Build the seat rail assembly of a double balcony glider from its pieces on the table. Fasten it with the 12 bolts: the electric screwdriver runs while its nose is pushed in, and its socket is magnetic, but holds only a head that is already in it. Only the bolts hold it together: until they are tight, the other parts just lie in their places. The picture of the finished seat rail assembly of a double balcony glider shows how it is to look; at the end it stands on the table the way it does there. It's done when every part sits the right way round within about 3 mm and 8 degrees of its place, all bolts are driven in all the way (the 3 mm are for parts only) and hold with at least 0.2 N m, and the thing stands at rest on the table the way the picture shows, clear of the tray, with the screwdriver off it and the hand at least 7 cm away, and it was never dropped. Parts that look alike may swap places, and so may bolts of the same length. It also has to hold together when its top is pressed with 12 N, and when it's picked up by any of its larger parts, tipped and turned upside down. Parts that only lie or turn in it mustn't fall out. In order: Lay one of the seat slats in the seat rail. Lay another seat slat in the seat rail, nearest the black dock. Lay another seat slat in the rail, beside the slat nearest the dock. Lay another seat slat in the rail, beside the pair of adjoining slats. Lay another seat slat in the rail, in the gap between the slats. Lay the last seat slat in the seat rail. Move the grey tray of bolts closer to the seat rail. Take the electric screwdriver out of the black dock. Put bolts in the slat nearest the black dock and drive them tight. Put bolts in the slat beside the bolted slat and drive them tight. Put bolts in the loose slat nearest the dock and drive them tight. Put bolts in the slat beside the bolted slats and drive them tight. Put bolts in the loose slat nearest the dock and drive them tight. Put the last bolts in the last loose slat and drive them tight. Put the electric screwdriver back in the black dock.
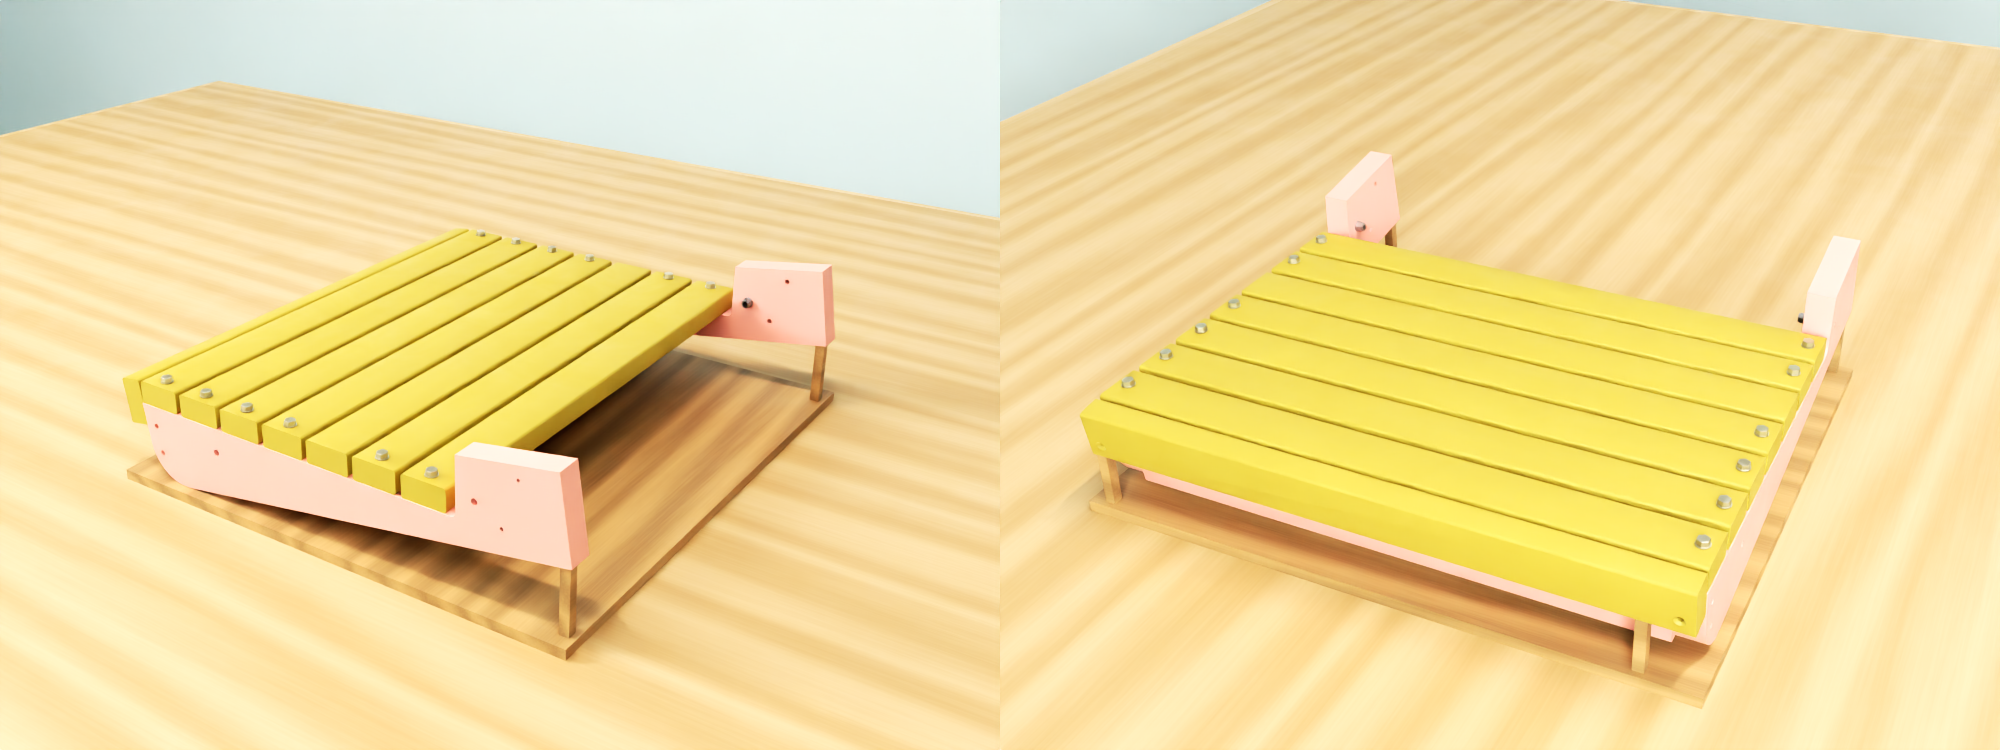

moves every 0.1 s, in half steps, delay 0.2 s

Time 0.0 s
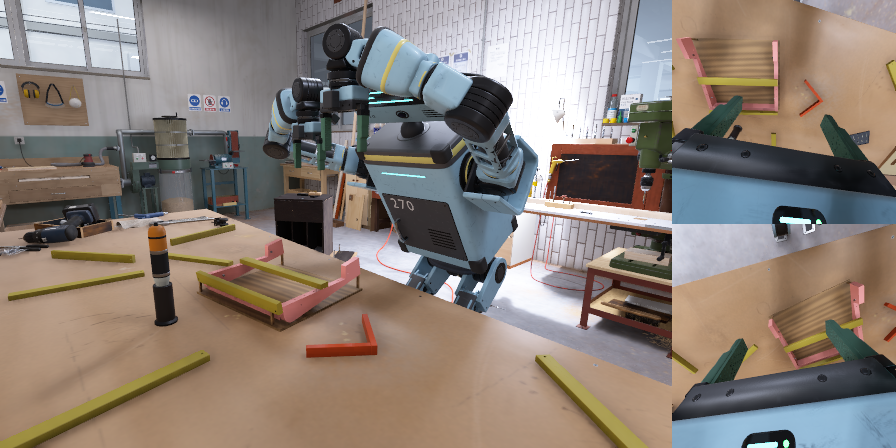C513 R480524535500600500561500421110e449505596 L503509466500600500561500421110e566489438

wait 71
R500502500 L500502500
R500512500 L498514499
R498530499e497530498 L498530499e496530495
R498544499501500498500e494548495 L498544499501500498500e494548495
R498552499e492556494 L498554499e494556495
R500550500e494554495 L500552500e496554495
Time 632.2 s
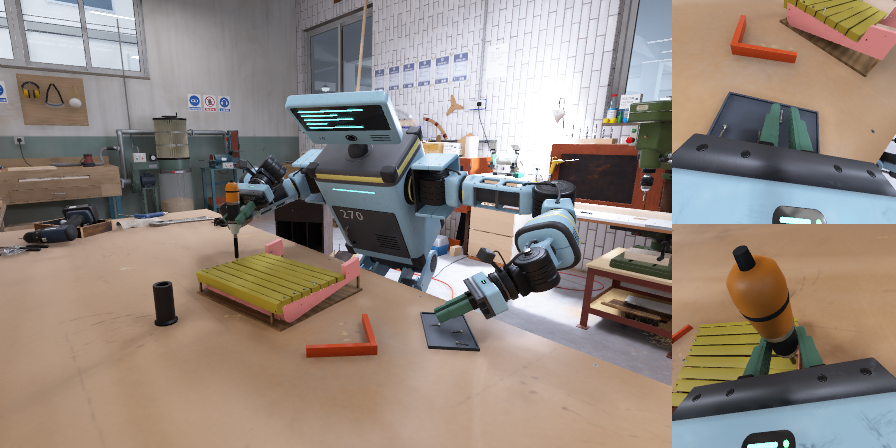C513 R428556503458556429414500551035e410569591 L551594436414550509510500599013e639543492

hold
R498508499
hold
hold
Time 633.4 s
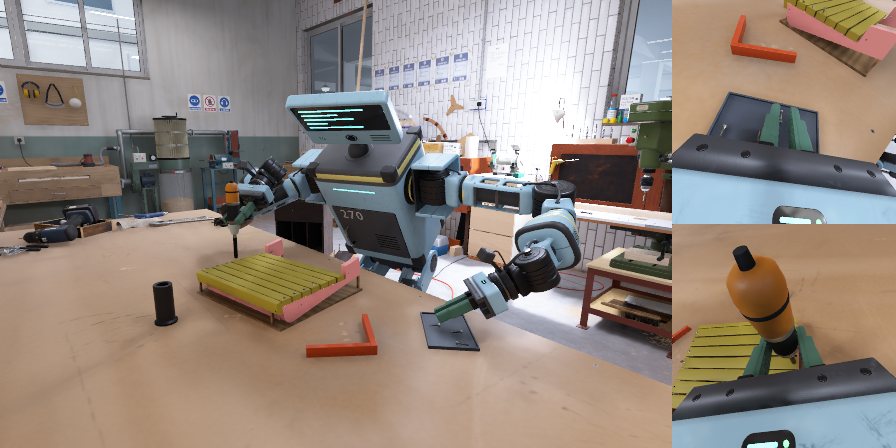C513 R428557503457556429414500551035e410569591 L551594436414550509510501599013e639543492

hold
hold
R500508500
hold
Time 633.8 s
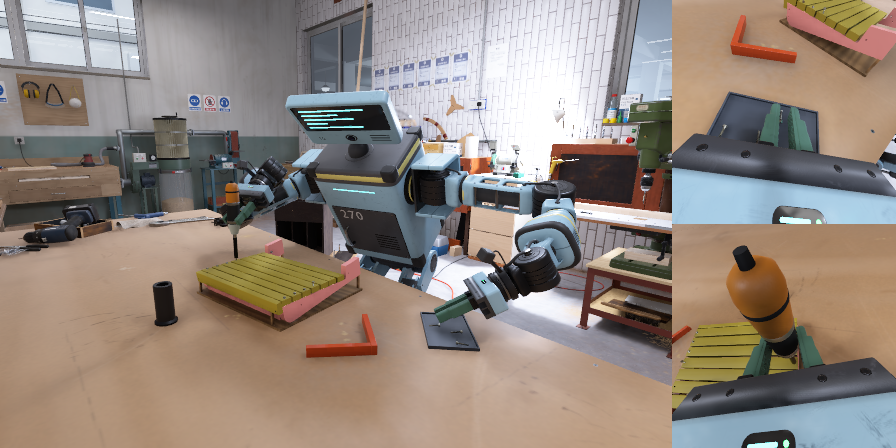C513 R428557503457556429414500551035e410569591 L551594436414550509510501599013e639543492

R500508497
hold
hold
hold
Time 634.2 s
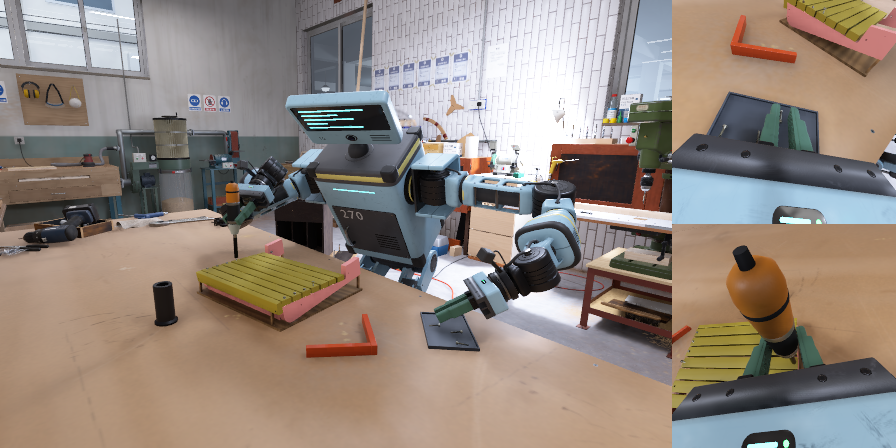C513 R428557503457556429414500551035e410569592 L551594436414550509510501599013e639543492

hold
Re514522495
hold
R500506497
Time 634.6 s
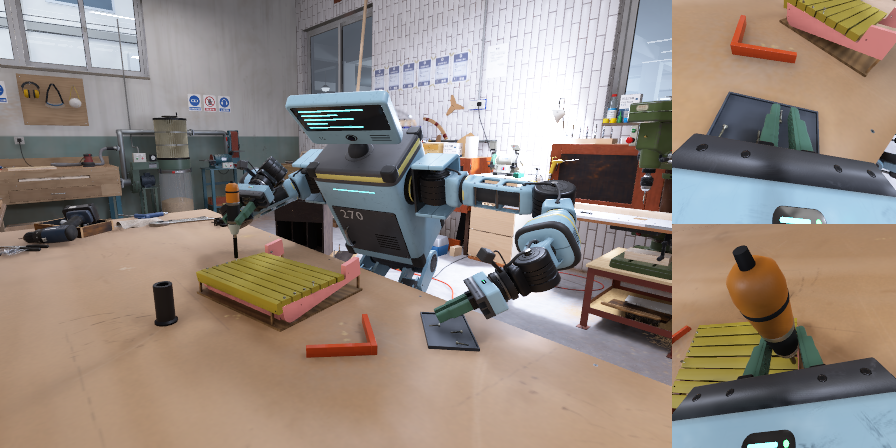C513 R428557503457556429414500551035e411571591 L551594436414550509510501599013e639543492

R498504499
R500502500
R498502499
R500502497
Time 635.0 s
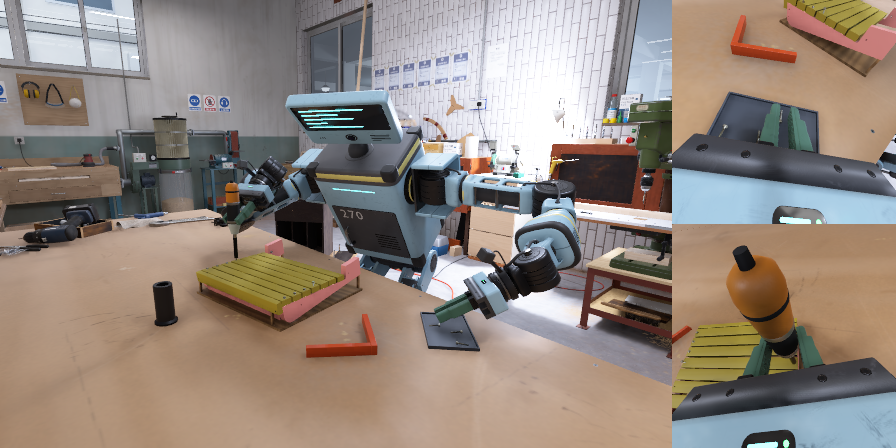C513 R428557503458556429414500551035e411571591 L551594436414550509510501599013e639543492

R500500497
hold
R500502500
hold
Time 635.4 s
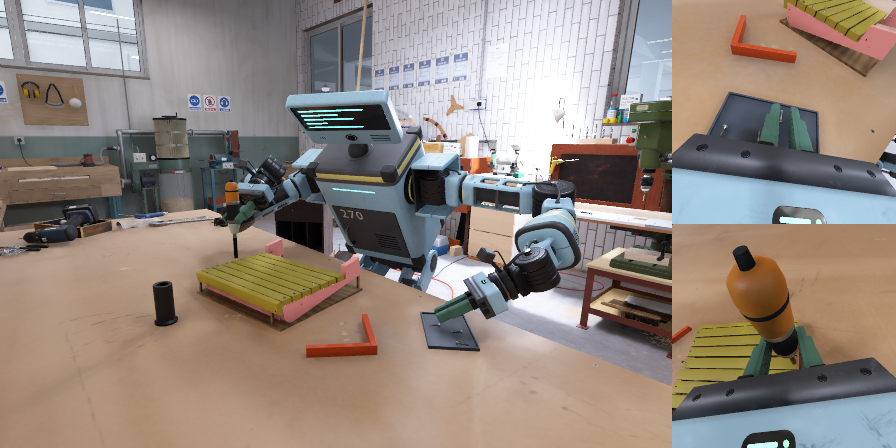C513 R428556503458556429414500551035e411571590 L551594436414550509510501599013e639543492

hold
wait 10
R500502497
R498500496
R496500495
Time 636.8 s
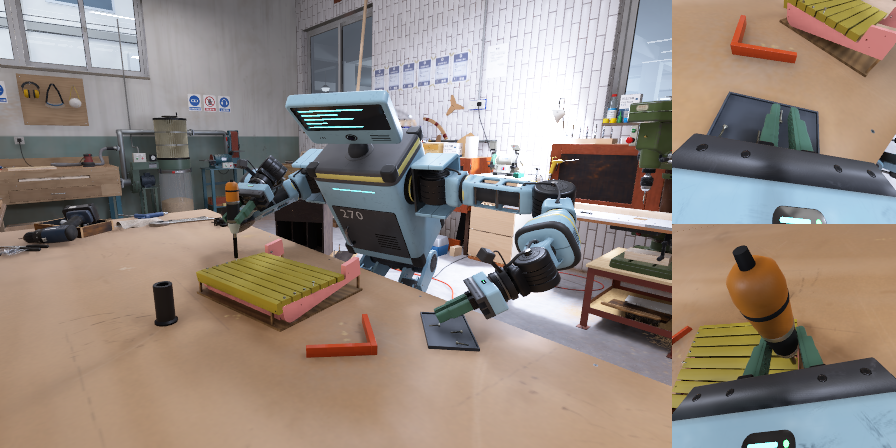C513 R428556503458556429414500551035e411571590 L551594436414550509510501599013e639543492

R499500494
hold
R504500498
R504498501
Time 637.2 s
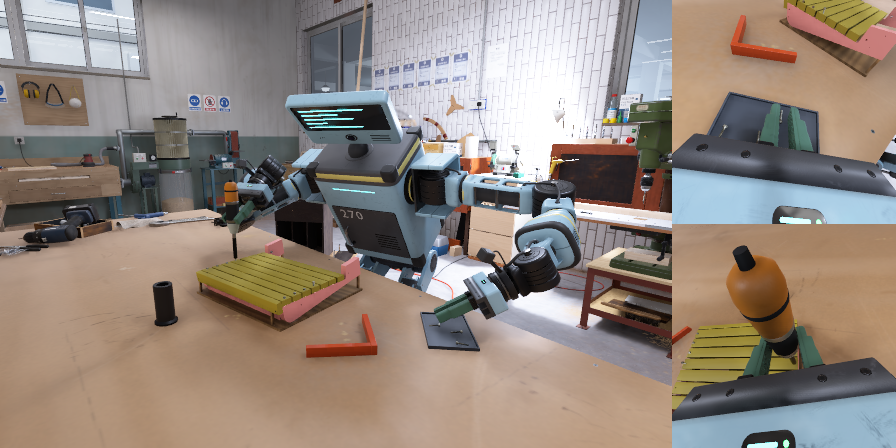C513 R428556502458556429414500551035e411571590 L551594436414550509510501599013e639543492

hold
R503500502
R502500504
R499500504
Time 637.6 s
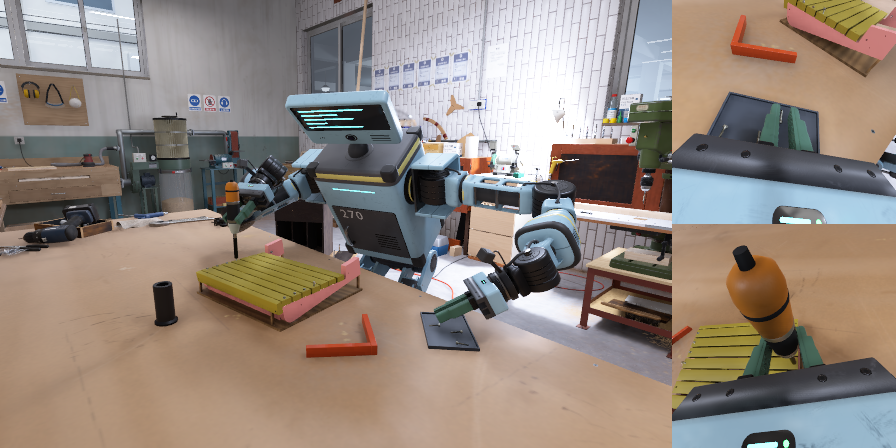C513 R428556503458556429414500551035e412571590 L551594436414550509510501599013e639543492

R498500503
R496500502
R494500501
R496500499
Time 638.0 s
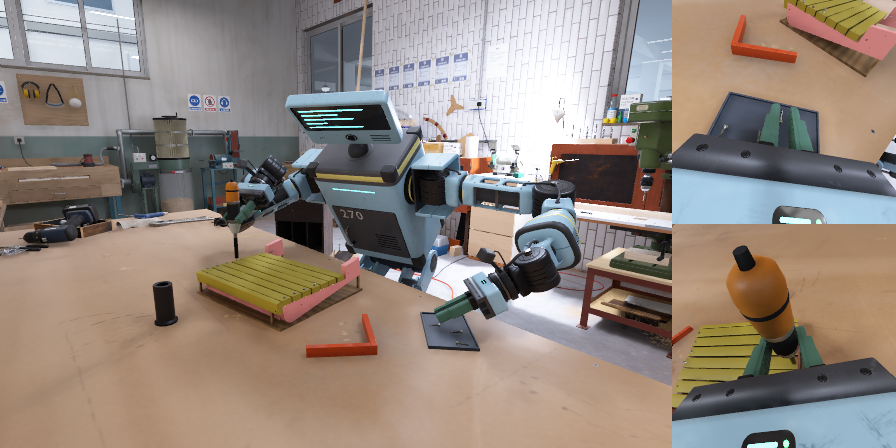C513 R428556503458556428414501551035e411571590 L551594436414550509510501599013e639543492

R497500498
R498500496
R501500496
R502500497
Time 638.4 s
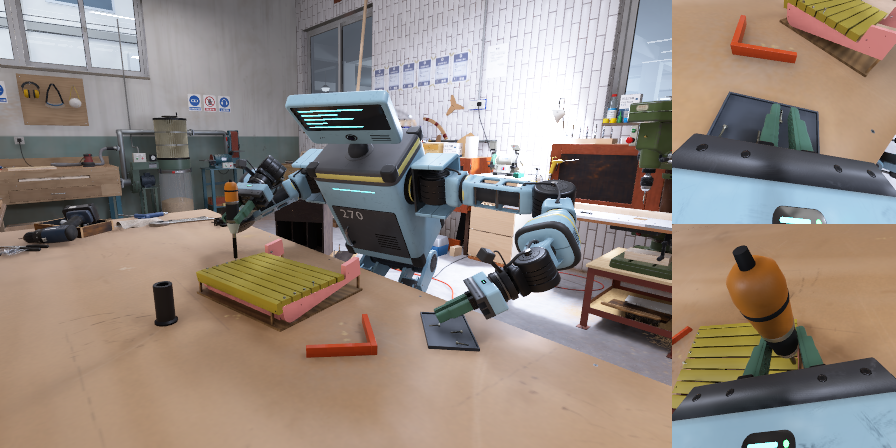C513 R427556503458556429414500551035e411571590 L551594436414550509510501599013e639543492

R504500498
R504500501
R503500502
R502500504
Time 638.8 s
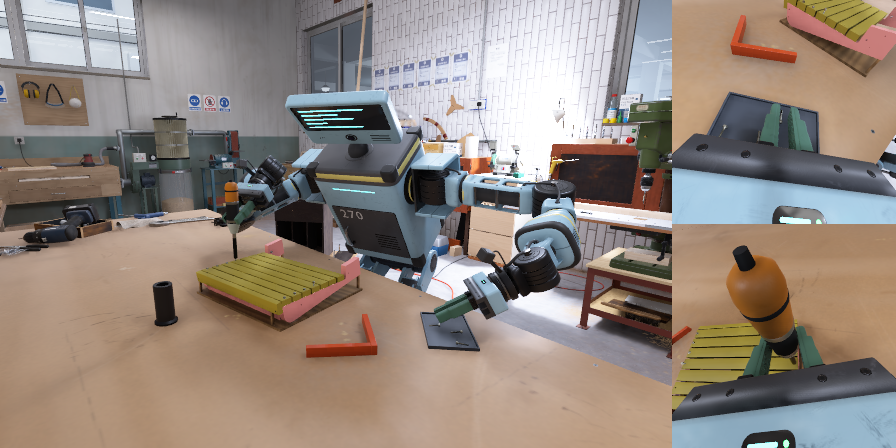C513 R428556503457556429414500551035e411571590 L551594436414550509510501599013e639543492

hold
R499500502
R496500502
R497500500
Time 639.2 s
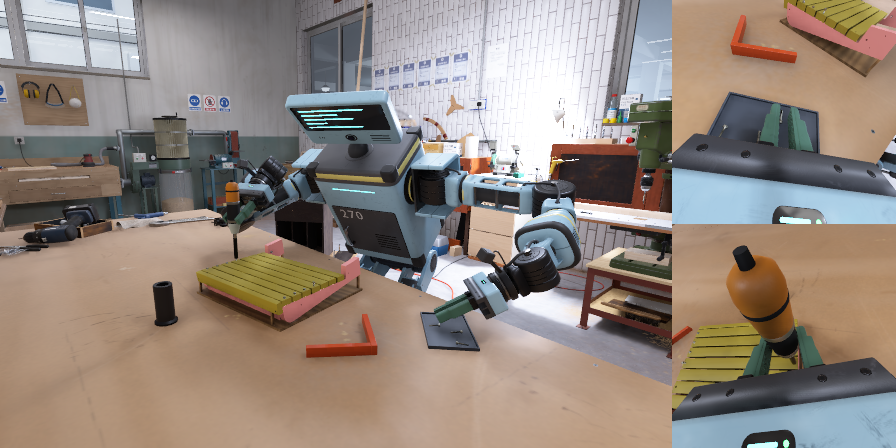C513 R428556503458555428414500551035e411571590 L551594436414550509510501599013e639543492

R498500499
R500500497
R501500498
hold
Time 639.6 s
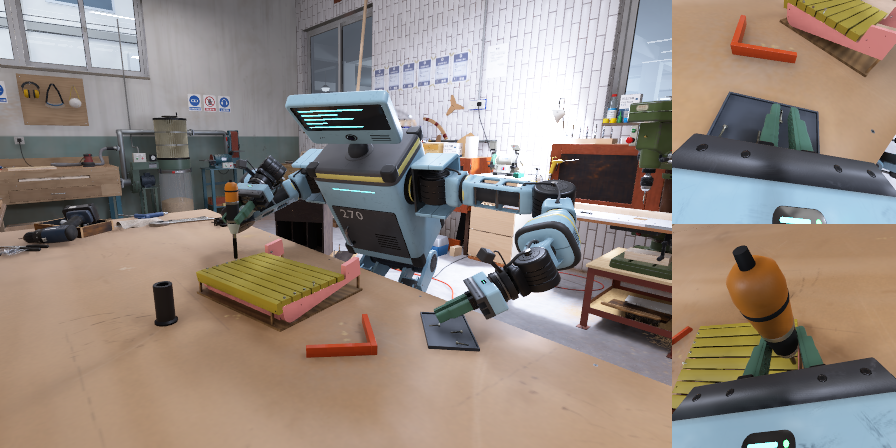C513 R428556503458556429414501551035e411571590 L551594436414550509510501599013e639543492

R503500500
R502500501
hold
R499500502
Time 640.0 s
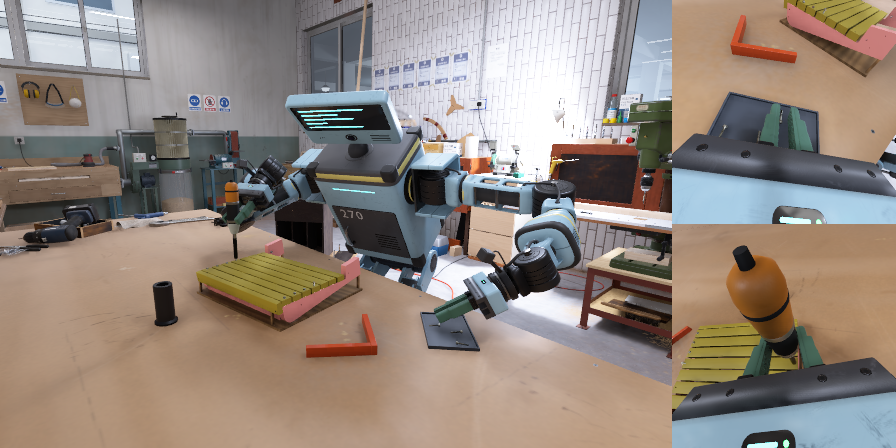C513 R428556503457556429414500551035e411571590 L551594436414550509510501599013e639543492

hold
hold
R498500499
hold
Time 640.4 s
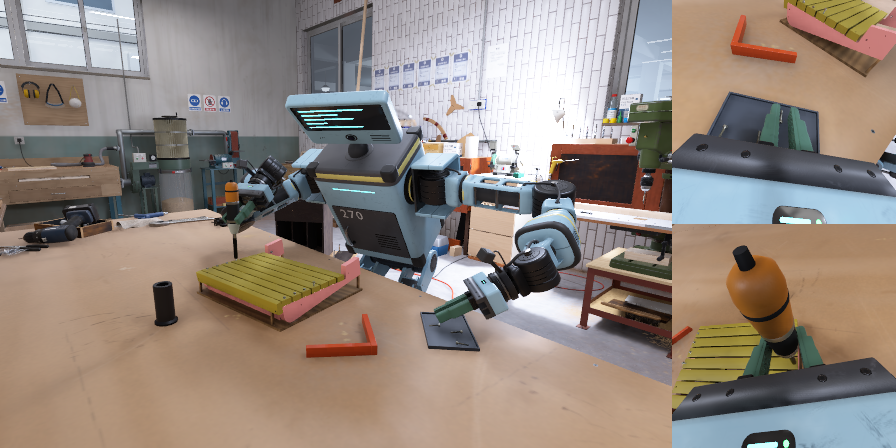C513 R428556503458556428414500551035e411571590 L551594436414550509510501599013e639543492

R500500500
hold
hold
hold
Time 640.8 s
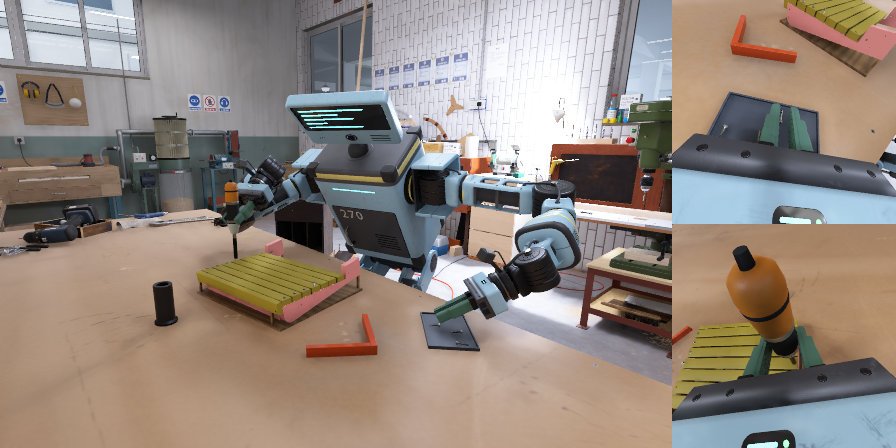C513 R428556503458556429414500551035e411571590 L551594436414550509510501599013e639543492

hold
hold
Re509514494
R500502500
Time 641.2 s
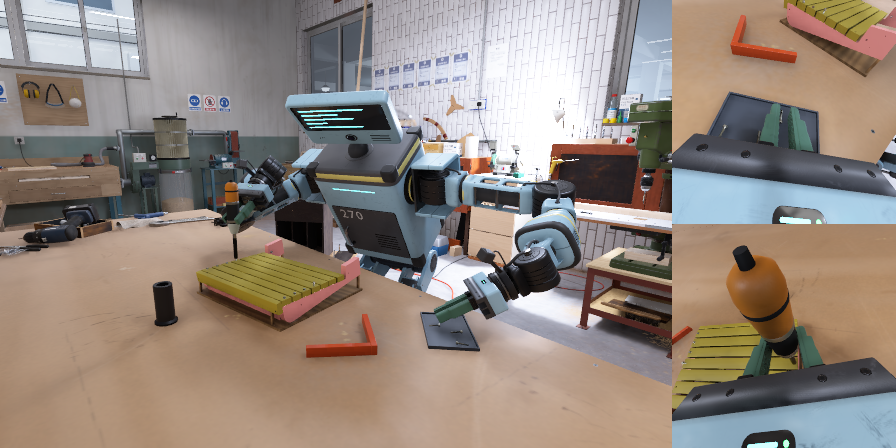C513 R428556503458556429414500551035e411571590 L551594436414550509510501599013e639543492

R500504500
R500508500
hold
hold
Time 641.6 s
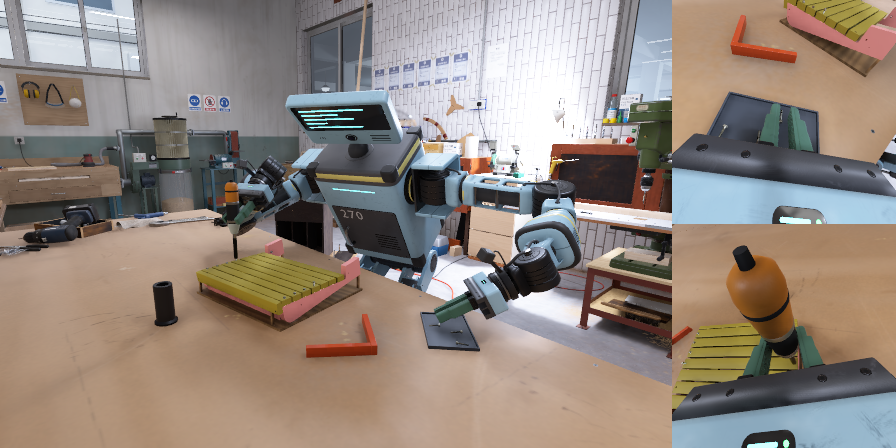C513 R428557503458556428414501551035e413573590 L551594436414550509510501599013e639543492

R501506498
hold
R500506500
R500506500
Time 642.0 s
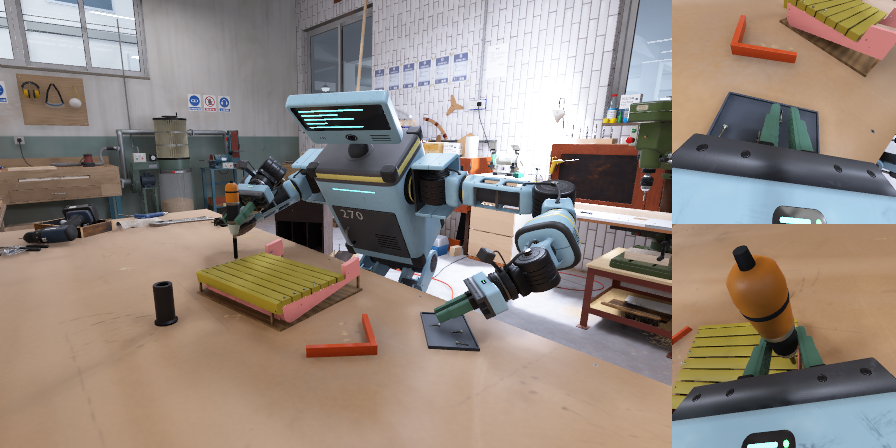C513 R428557503457555428414500551035e413573590 L551594436414550509510501599013e639543492

hold
R498508499
hold
hold
